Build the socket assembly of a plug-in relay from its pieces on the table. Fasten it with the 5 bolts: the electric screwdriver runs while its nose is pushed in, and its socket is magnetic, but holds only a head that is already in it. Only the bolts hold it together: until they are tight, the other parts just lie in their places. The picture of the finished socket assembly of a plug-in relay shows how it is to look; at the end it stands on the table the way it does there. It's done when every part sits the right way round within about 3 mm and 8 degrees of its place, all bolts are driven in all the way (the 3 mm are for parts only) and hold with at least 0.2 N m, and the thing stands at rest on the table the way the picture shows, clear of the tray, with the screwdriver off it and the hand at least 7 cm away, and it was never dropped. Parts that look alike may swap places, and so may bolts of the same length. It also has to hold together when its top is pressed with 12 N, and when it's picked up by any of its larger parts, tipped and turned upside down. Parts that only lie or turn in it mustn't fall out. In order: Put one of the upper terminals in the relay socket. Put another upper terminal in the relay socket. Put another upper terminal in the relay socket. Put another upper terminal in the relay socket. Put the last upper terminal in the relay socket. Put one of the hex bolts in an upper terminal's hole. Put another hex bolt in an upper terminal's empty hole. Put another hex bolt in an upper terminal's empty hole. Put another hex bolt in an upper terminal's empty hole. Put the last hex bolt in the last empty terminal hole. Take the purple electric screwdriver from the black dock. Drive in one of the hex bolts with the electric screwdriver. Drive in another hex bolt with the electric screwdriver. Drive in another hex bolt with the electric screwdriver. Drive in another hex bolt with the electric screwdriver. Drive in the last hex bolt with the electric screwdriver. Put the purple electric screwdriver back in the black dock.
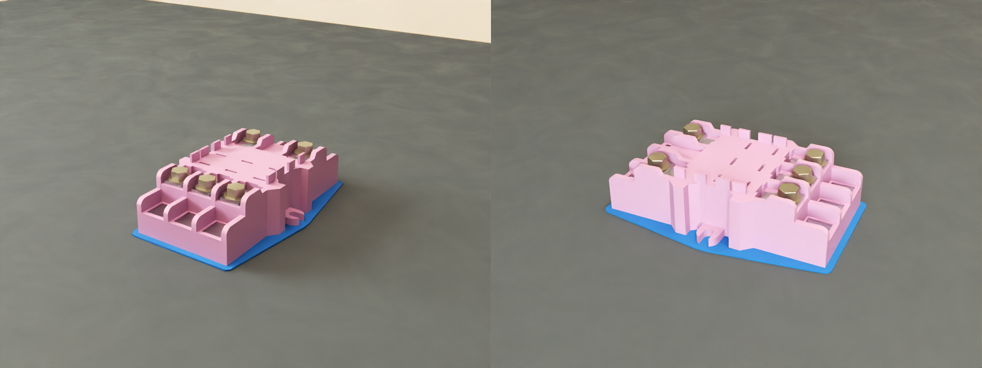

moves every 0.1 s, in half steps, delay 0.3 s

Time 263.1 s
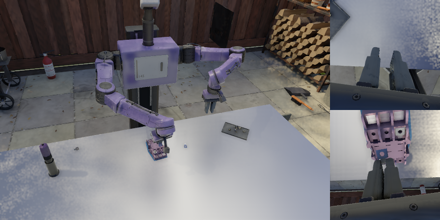C538 R498721467484588546408503461007e436661487 L567701509499600500402499482020e611649580

L500500500
hold
hold
hold
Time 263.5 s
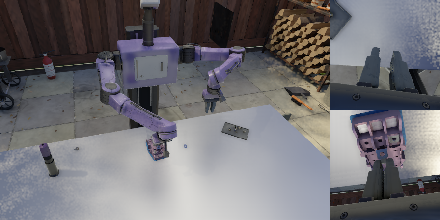C538 R498724467480587546408499462007e439662488 L567701509500600500402500482020e611649579

hold
R500500500
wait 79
R500502500498502499500
R500504500497502498500
R501508498496502495500
R502510497496502495500
R502512494
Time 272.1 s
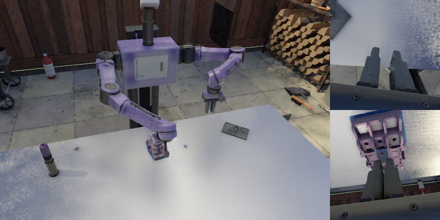C538 R498724467481587545408499462007e439662488 L567701509500600500402500482020e611649579

R502512494
R503510492498500499500
R503508492
R502508494
